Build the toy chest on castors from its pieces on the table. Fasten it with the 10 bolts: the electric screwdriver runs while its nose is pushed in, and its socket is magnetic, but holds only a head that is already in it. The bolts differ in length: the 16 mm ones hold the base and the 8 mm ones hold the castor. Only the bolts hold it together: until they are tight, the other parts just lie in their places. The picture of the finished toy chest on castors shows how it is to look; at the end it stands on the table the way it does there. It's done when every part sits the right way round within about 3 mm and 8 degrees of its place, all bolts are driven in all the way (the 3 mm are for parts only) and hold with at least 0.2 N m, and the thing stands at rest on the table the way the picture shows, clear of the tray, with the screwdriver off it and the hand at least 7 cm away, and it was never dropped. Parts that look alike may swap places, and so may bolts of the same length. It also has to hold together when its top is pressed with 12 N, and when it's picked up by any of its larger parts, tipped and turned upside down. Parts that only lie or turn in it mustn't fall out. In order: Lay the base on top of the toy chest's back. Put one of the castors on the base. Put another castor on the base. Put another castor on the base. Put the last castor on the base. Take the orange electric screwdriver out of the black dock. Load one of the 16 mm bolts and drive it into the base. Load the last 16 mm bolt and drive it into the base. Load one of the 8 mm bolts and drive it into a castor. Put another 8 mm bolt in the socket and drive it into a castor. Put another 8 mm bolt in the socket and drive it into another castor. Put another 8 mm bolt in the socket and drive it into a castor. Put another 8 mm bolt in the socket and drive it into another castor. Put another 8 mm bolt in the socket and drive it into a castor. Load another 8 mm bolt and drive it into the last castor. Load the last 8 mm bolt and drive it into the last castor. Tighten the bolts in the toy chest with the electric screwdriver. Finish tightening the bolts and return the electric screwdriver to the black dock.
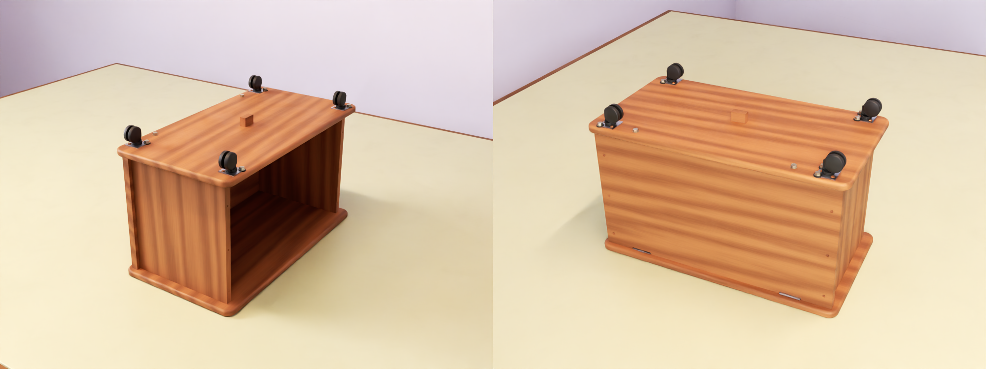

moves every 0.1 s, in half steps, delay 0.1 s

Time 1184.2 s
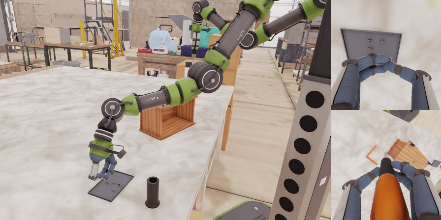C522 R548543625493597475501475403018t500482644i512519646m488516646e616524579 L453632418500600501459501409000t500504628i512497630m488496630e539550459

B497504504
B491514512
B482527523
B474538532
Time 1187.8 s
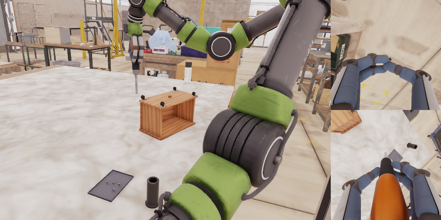C522 R472543488504597474542475413018t500482644i512519646m488516646e554524474 L474632260500600501502501400000t500504628i512497630m488496630e534550333

R504496501
hold
hold
hold
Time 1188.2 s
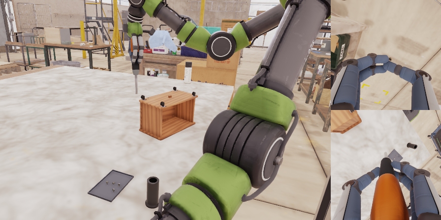C522 R472543487504597474542475413018t500482644i512519646m488516646e554524474 L474632259500600501502501400000t500504628i512497630m488496630e534550333

hold
hold
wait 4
R503504496500500502500 L502498511502496498500
R502516490497502506500 L500496522505492497500
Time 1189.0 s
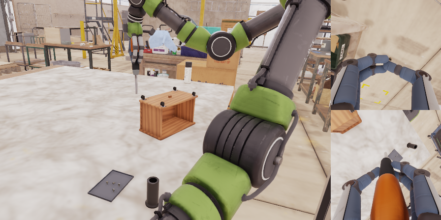C522 R472543488504597474542475413018t500482644i512519646m488516646e554524474 L474632260500600501502501400000t500504628i512497630m488496630e534550333

R499544473494504511500 L497494548509482494500
R494570458488506518500 L493490576512472488500
R491592443485506524500 L490488604518464483500
R486602434482508527500 L486488624520458479500
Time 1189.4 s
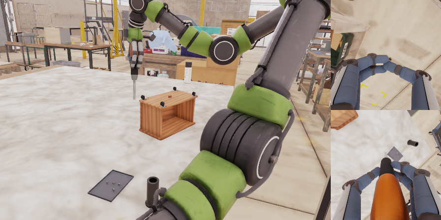C522 R471549484498596472542475413018t500482644i512519646m488516646e557529473 L473632266503600505511505401000t500504628i512497630m488496630e533551335

R485610428482508529500 L486490636523454478500
R484612426482508529500 L487494642523452478500
R486604434485506526500 L487492640523452478500
R490588449488506518500 L485490638525452476500
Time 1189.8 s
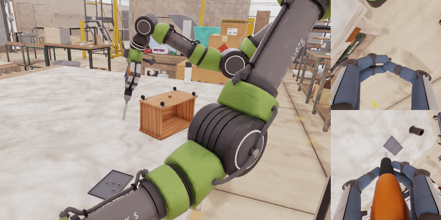C522 R468568472482591463542473414018t500482644i512519646m488516646e567540468 L471631289512598518537513408000t500504628i512497630m488496630e528550340

R492564466494504511500 L484488635525452476500
R496540481 L486490636525452474500
R498518491 L484492633525452476500
L481494629525452478500t500498499i500502499m500503499
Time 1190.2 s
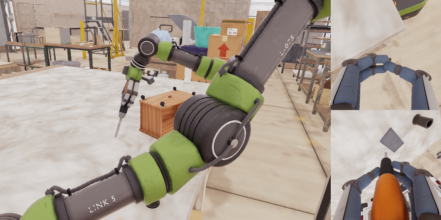C522 R465581464474587459542472414018t500482644i512519646m488516646e572545466 L469630312517592535563517424000t500504628i512497630m488496630e522547343

L478500624523452484500
L478508622522452490500i500501499
L476514624522452494500t500499500m500502499
L476516626521452498500
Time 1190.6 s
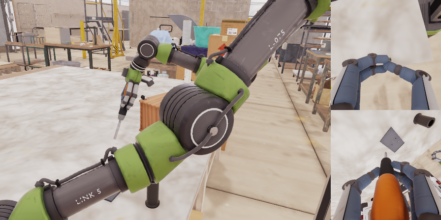C522 R465582464473587459543473414018t500482644i512519646m488516646e572545466 L465630334515585551583518447000t500504628i512497630m488496630e515543345

L473518629519450496500
L475518630520448494500
L478512632522446490500
L486502634524444490500
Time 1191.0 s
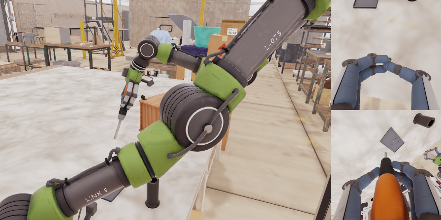C522 R465582464473587459543473414018t500482644i512519646m488516646e572545466 L460633356501578562595519474000t500504628i512497630m488496630e515544350

L496492636528446491500
L504482637530448494500
L511470633531450496500
L516460627533452496500
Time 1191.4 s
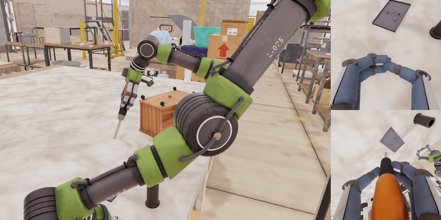C522 R465582464473587459543473414018t500482644i512519646m488516646e572545466 L458633379485570570599514507000t500504628i512497630m488496630e524552357

L516458625534454490500
L510462626536456481500i500502499m500503499
L501472631539460467500m500502499
L494480633541464457500m500503499
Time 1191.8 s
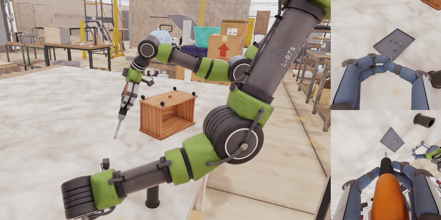C522 R465582464473587459543473414018t500482644i512519646m488516646e572545466 L460627400469558575594504535000t500504628i512497630m488496630e540560364

L490488635541464455500
L490492637539462459500
L492494637534458464500t500498499
L492494633530454471500
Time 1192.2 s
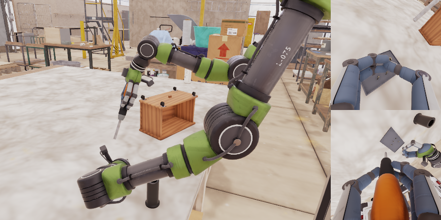C522 R465582464473587459542473414018t500482644i512519646m488516646e572545466 L459625423466549580581472551000t500504628i512497630m488496630e539560369

L494486613523458478500
L499476587517468487500t500499500i500501500m500501499
L503470558510480492500
L506474534m500502499
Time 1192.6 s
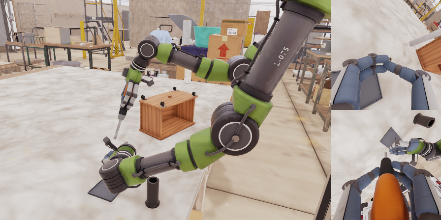C522 R465582464473587459543473414018t500482644i512519646m488516646e572545466 L457623444455544578562453563000t500504628i512497630m488496631e544561374

L505482515
hold
L504494501502500502500m500502499
L502496500
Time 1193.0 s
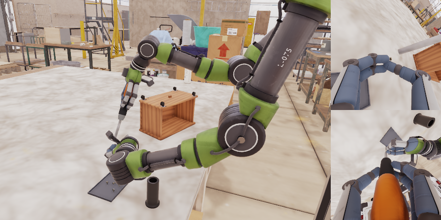C522 R465582464473587459543473414018t500482644i512519646m488516646e572545466 L458620448452543576559451564000t500504628i512497630m488496631e547562375

hold
hold
hold
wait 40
R504500499497510495500
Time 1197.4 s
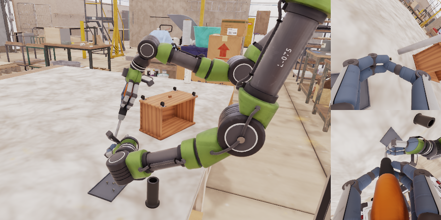C522 R465582464473587459543473414018t500482644i512519646m488516646e572545466 L458620448452543577559451564000t500504628i512497630m488496631e547562375

R507504497494524491500
R509506496491534486500
R509506498489538484500
R507504497489538484500
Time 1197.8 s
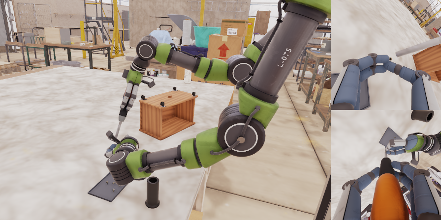C522 R466583463473587459529467410018t500482644i512519646m488516646e571544465 L458620448452543577559451564000t500504628i512497630m488496631e547562375

R507506497489536484500
R507506497492526488500
R504506499497514493500 L504496501
R502504498
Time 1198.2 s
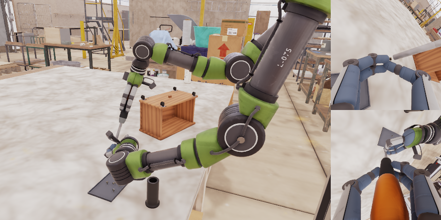C522 R466585463472587459508460409018t500482644i512519646m488516646e569542465 L458620448452543577559451564000t500504628i512497630m488496631e547562375

R502504498
R502502498
R502502498
R502500500501490504500
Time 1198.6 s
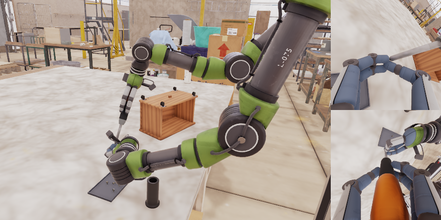C522 R466586462472587460507460409018t500482644i512519646m488516646e568542464 L458619448452543577559451564000t500504629i512497630m488496631e548562375

R502498502505482507500 Lt500497498i500502498m500504498
R502498500502492502500 Lt500498499i500502499
R502496498497512495500
R504496499492526488500 Lt500500501i500499500m500501500
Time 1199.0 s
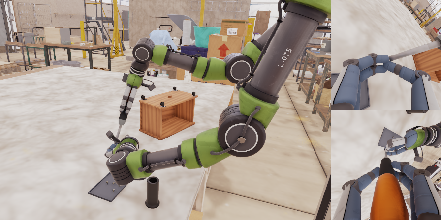C522 R466586462473587459513462409018t500482644i512519646m488516646e569542465 L458620448452543577559451564000t500504628i512497630m488496630e548562375

R506496499492530488500 Lt500498499i500502499m500503499
R506498499497512495500
R506498501503490505500
R504498503508472512500 Lt500501501i500499500m500500499
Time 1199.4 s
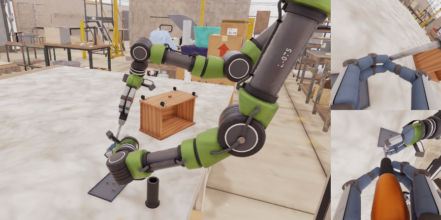C522 R466586462472587460500458409018t500482644i512519646m488516646e567541464 L458620448452543577559451564000t500504629i512497631m488496631e547562375

R501498504509468514500 Lt500497498i500502498m500504498
R502498502503486507500 Lm500504498
R502498500497510495500 Lt500501500i500500499m500501499
R502498498494522491500
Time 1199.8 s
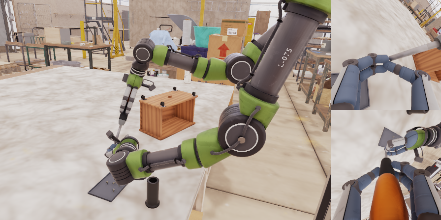C522 R466586462473587459514462409018t500482644i512519646m488516646e569543465 L458619448452543577559451564000t500503628i512497630m488497631e547562375

R502498498496520491500
R504498501497512495500 Lt500496498i500504498m500504498
R504496501 Lt500499500i500502499m500502499
R504496501
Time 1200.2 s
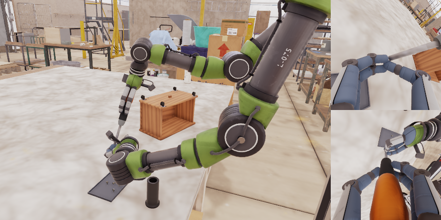C522 R466587462473587460502459409018t500482644i512519646m488516646e568541464 L458620448452543577559451564000t500503628i512496630m488496630e547562375

Li500501499
hold
hold
hold
hold
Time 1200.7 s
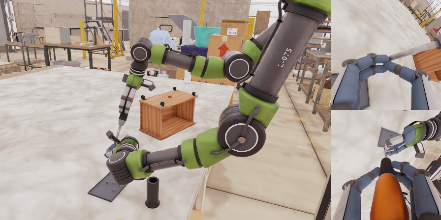C522 R466587462473587460502459409018t500482644i512519646m488516646e567541464 L458619448452543577559451564000t500503628i512496631m488496631e547562375

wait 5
Lm500501499
Lt500501500
L502500500i500501500
L500502500
L500504500
L500508498t500498500i500502499m500503499
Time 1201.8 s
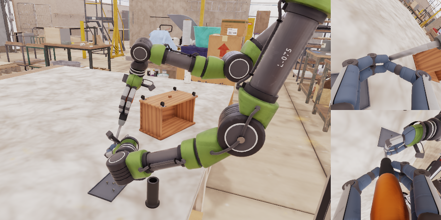C522 R466587462473587460502459409018t500482644i512519646m488516646e567541464 L458620448452542577559451564000t500504628i512496631m488496630e547562375

L499510494
L500512492t500499500
L499512494t500501501i500499500m500500499
L498510498m500500499
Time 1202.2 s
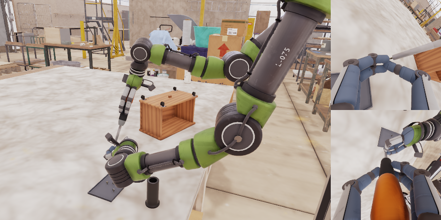C522 R466587462473587460502459409018t500482644i512519646m488516646e567541464 L457622447452542577559451564000t500504629i512498630m488496631e545562375

hold
Lm500501500
hold
hold
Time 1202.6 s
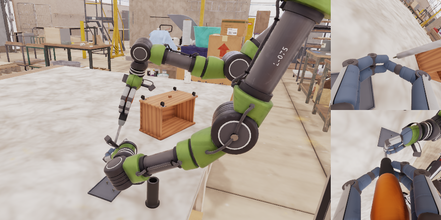C522 R466587462473587460502459409018t500482644i512519646m488516646e567541464 L457623447452543577559451564000t500504629i512497630m488496631e544561375

hold
hold
hold
hold
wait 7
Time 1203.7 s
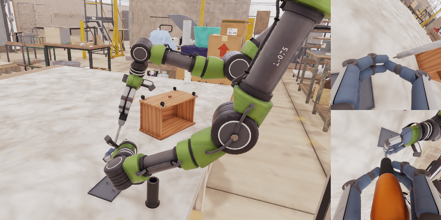C522 R466587462473587460502459409018t500482644i512519646m488516646e567541464 L457623447452543577559451564000t500505629i512497630m488496631e544561375

hold
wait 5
R506490503
R509482508
R513464519
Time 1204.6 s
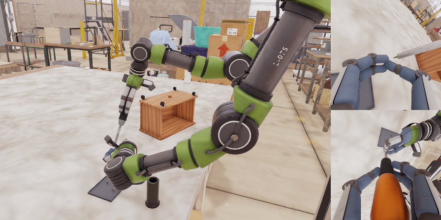C522 R466586462473587460502459409018t500482644i512519646m488516646e567541465 L457623447452543577559451564000t500505629i512497630m488496631e544561375

R523448531502498500500
R541428551504498499500
R558420566509496498500
R568416578511494496500
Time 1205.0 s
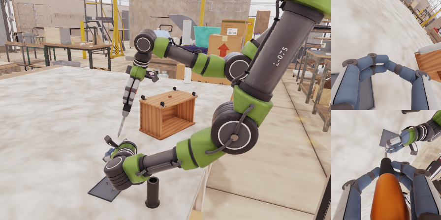C522 R470577468473588461503460408018t500482644i512519646m488516646e569542466 L457623447452543577559451564000t500505629i512497630m488496631e544561375

R571420585511494496500
R573428587513494498500
R574434590514492501500
R579436589516492503500
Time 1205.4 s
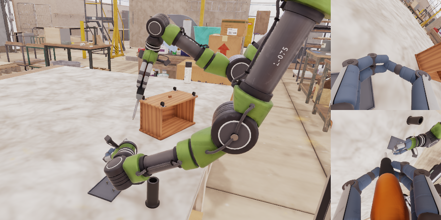C522 R482565482475591466505467406018t500482644i512519646m488516646e573545471 L457623447452543577559451564000t500505629i512497630m488496631e544561375

R582436589518490503500
R584438594519490506500
R583442596521490506500
R582448602522492504500
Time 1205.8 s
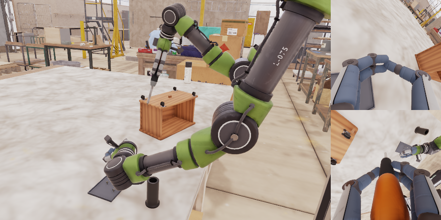C522 R495554498474593474511477403018t500482644i512519646m488516646e578548475 L457623447452543577559451564000t500505629i512497630m488496631e543561375

R584456602522492500500
R584462602521494496500
R583466600520494494500
R582470602516496491500
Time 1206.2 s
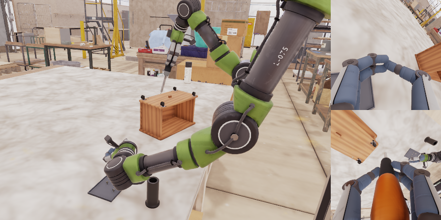C522 R509547515475596485515489402018t500482644i512519646m488516646e584551481 L457623447452543577559451564000t500505629i512497630m488496631e543561375

R581476605512498488500
R583486608511498484500
R583494606507500483500
R584502604506500481500
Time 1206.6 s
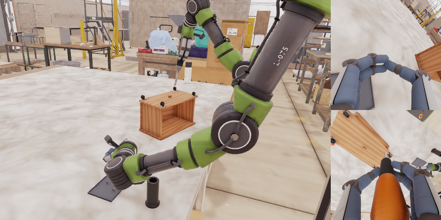C522 R523544533482598492516495401018t500482644i512519646m488516646e587550488 L457623447452543577559451564000t500505629i512497630m488496631e543561375

R582506604503500482500
R578514603503498482500
R576522602505498485500
R576532600507496487500
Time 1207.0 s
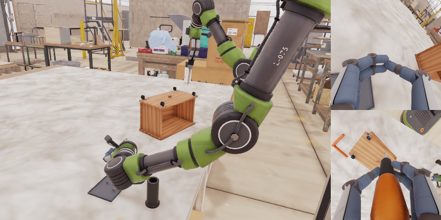C522 R537546551493600493516495401018t500482644i512519646m488516646e591550495 L457623447452543577559451564000t500505629i512497630m488496631e543561375

R574540590510496492500
R555548562
R532548533
R513538509
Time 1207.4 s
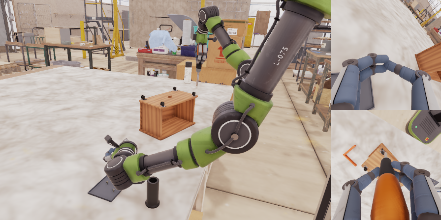C522 R549554565498600497518498402018t500482644i512519646m488516646e597551499 L457623447452543577559451564000t500505629i512497630m488496631e544561375

R502524498
R501512494
R501502496
hold
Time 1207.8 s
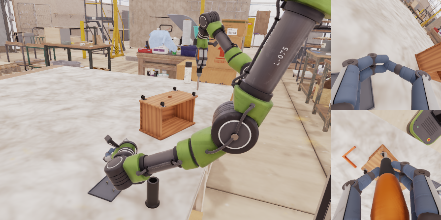C522 R549559566498600498518498402018t500482644i512519646m488516646e600553497 L457623447452543577559451564000t500505629i512497630m488496631e543561375

hold
hold
hold
hold
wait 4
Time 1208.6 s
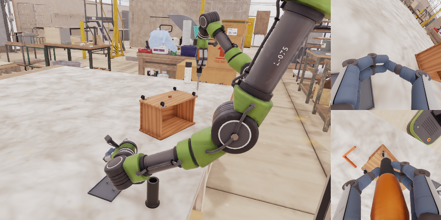C522 R549559566498600498518498402018t500482644i512519646m488516646e600553497 L457623447452543577559451564000t500505629i512497630m488496631e543561375

hold
hold
hold
hold
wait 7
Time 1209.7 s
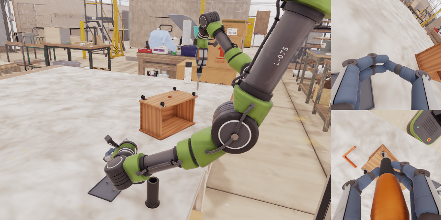C522 R549559566498600498518498402018t500482644i512519646m488516646e600553497 L457623447452543577559451564000t500505629i512497630m488496631e543561375

hold
hold
hold
hold
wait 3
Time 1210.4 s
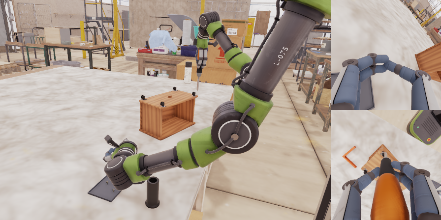C522 R549559566498600498518498402018t500482644i512519646m488516646e600553497 L457623447452543577559451564000t500505629i512497630m488496631e543561375

hold
hold
hold
hold
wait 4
